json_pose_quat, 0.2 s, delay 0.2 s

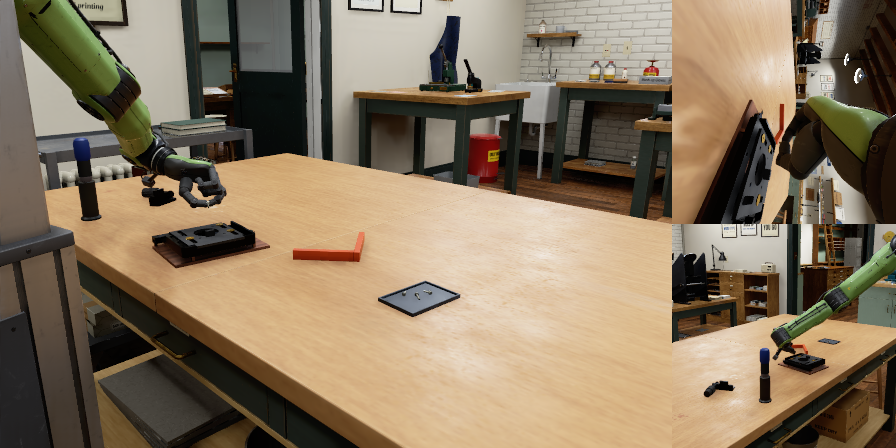R 135 -618 77, -71 38 -60, -54 -83 12, 0, tips 18 41 106, 19 54 108, 6 43 70, -10 41 63. Base. Camera -745 202 389, 53 -79 -29, -83 -56 -1
{"arm": {"position": [0.135, -0.618, 0.077], "rotation": [0.077, -0.849, 0.279, 0.442], "gripper": 0.000, "thumb": [0.018, 0.041, 0.106], "index": [0.019, 0.054, 0.108], "middle": [0.006, 0.043, 0.070], "ring": [-0.010, 0.041, 0.063]}, "base": [0.000, 0.000, 0.000]}

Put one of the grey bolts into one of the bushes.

{"arm": {"position": [0.062, -0.605, 0.058], "rotation": [0.109, -0.809, 0.264, 0.514], "thumb": [0.018, 0.041, 0.105], "index": [0.019, 0.053, 0.107], "middle": [0.006, 0.044, 0.070]}}
